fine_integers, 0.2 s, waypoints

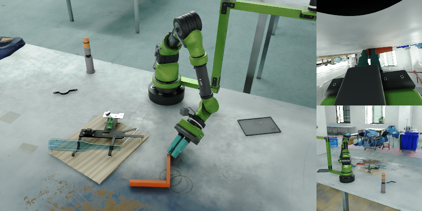R 351 173 20, 78 -34 -53, 39 92 -1, 12. Camera 1054 430 787, -73 -33 -60, -41 91 0
35131,17270,1985,4236,20952,-2458,1203

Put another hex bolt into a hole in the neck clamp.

35107,17279,1956,4232,20985,-2469,3
